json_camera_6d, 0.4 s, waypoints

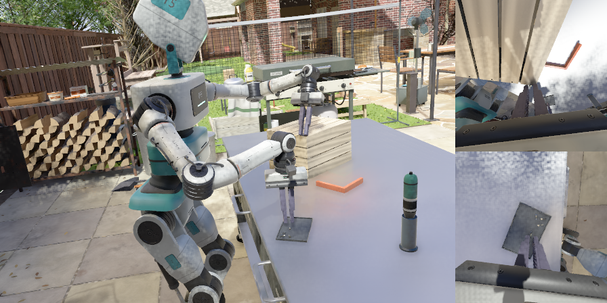R 197 216 1233, 11 95 29, -99 9 9, 10. L 313 -78 1569, -14 98 -14, 87 5 -50, 12. Base. Camera 1380, -11 -95 -29
{"right": {"position": [0.197, 0.216, 1.233], "rotation": [-0.059, 0.296, -0.953, -0.992, 0.087, 0.089], "gripper": 0.010}, "left": {"position": [0.313, -0.078, 1.569], "rotation": [0.480, 0.189, 0.857, 0.866, 0.054, -0.497], "gripper": 0.012}, "base": [0.000, 0.000, 0.000]}

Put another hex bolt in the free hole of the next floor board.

{"right": {"position": [0.202, 0.236, 1.239], "rotation": [-0.057, 0.295, -0.954, -0.992, 0.089, 0.087], "gripper": 0.010}, "left": {"position": [0.313, -0.076, 1.569], "rotation": [0.479, 0.188, 0.857, 0.866, 0.057, -0.497], "gripper": 0.012}, "base": [0.000, 0.000, 0.000]}
